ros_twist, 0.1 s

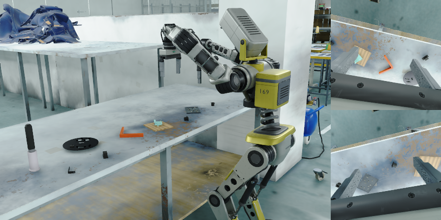R 389 -98 276, 0 0 -100, 0 100 0, 110. L 353 259 372, 1 1 -100, 0 100 1, 110. Base. Camera -736 1518 649, 64 -72 -27, -75 -66 -3

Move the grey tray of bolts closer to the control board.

right_twist: {linear: {x: 0.000, y: 0.000, z: 0.000}, angular: {x: 0.00, y: 0.00, z: 0.00}}
right_gripper: {position: 0.110}
left_twist: {linear: {x: 0.000, y: 0.000, z: 0.000}, angular: {x: 0.00, y: 0.00, z: 0.00}}
left_gripper: {position: 0.110}
cmd_vel: {linear: {x: 0.204, y: 0.000}, angular: {z: 0.00}}
